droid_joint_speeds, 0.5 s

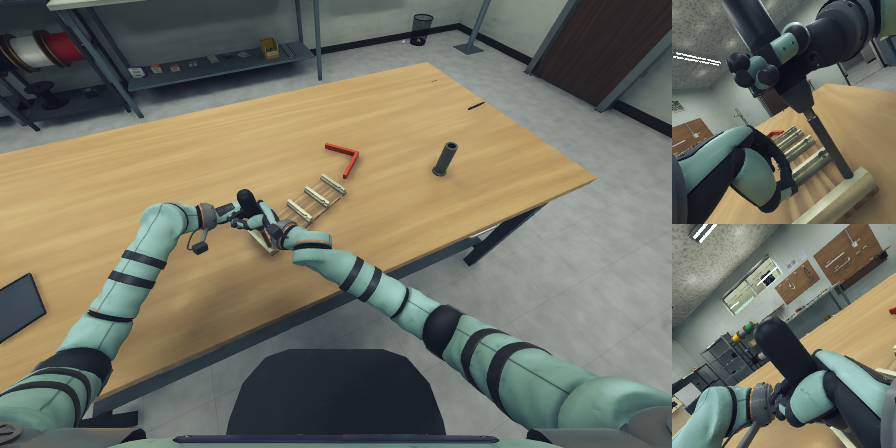R joints 37 0 -49 90 13 -25 109, 440 229 161, -7 99 -10, 100 7 -3, 0, tips 11 36 100, 17 32 101, 3 24 97. L joints 18 37 -7 96 104 -66 -20, 493 206 58, 9 -47 -88, -66 64 -40, 0, tips 15 -35 90, 16 -44 91, 5 -36 58. Torso joints 228. Base. Head 0 48. Camera 143 2 579, 55 0 -83, 0 -100 0

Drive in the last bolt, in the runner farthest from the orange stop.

[0.00, -0.01, 0.00, -0.02, -0.01, 0.02, -0.01, 1.00, 0.000, 0.000, 0.000, 0.000, 0.000, 0.000, 0.000, 0.000, 0.000, 0.00, 0.00, 0.00, 0.00, 0.00, 0.00, 0.00, 1.00, 0.000, 0.000, 0.000, 0.000, 0.000, 0.000, 0.000, 0.000, 0.000, 0.000, 0.000, 0.000, 0.000, 0.00, 0.00]
